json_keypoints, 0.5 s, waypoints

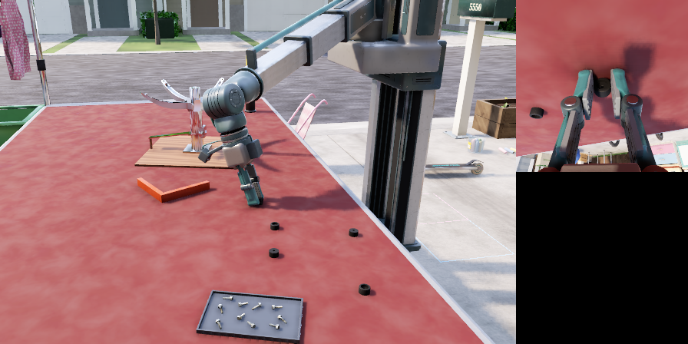R 604 704 18, -27 17 -95, -51 -86 -1, 18. Base. Camera 786 1658 456, -18 -91 -36, -98 20 0
{"arm": {"points": [636.1, 683.3, 132.1, 613.4, 720.2, 18.6, 594.0, 687.7, 18.3]}, "base": [0.0, 0.0, 0.000]}

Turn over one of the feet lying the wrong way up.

{"arm": {"points": [592.1, 710.8, 145.2, 608.4, 720.6, 25.6, 591.5, 692.3, 25.5]}}
